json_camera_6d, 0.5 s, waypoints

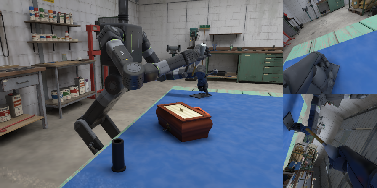R 380 -211 1199, 95 3 32, -26 -50 83, 0, tips 17 66 116, 20 78 126, 4 43 122, -12 59 120, -28 65 109. L 503 2 1623, 26 95 15, -17 20 -96, 8, tips 17 -30 107, 18 -63 108, 6 -43 74, -10 -41 66, -22 -39 59. Base. Camera 401, -1 -97 -24
{"right": {"position": [0.380, -0.211, 1.199], "rotation": [-0.183, 0.866, 0.465, -0.260, -0.498, 0.827], "gripper": 0.000, "thumb": [0.017, 0.066, 0.116], "index": [0.020, 0.078, 0.126], "middle": [0.004, 0.043, 0.122], "ring": [-0.012, 0.059, 0.120], "little": [-0.028, 0.065, 0.109]}, "left": {"position": [0.503, 0.002, 1.623], "rotation": [0.950, -0.225, -0.216, -0.172, 0.201, -0.964], "gripper": 0.008, "thumb": [0.017, -0.030, 0.107], "index": [0.018, -0.063, 0.108], "middle": [0.006, -0.043, 0.074], "ring": [-0.010, -0.041, 0.066], "little": [-0.022, -0.039, 0.059]}, "base": [0.000, 0.000, 0.000]}

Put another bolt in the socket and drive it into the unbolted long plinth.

{"right": {"position": [0.380, -0.211, 1.199], "rotation": [-0.188, 0.866, 0.464, -0.258, -0.499, 0.827], "gripper": 0.000, "thumb": [0.018, 0.086, 0.103], "index": [0.021, 0.073, 0.126], "middle": [0.006, 0.034, 0.117], "ring": [-0.012, 0.060, 0.120], "little": [-0.028, 0.064, 0.109]}, "left": {"position": [0.507, 0.012, 1.626], "rotation": [0.953, -0.228, -0.200, -0.155, 0.202, -0.967], "gripper": 0.008, "thumb": [0.017, -0.030, 0.107], "index": [0.018, -0.063, 0.108], "middle": [0.006, -0.043, 0.074], "ring": [-0.010, -0.041, 0.066], "little": [-0.022, -0.039, 0.059]}, "base": [0.000, 0.000, 0.000]}
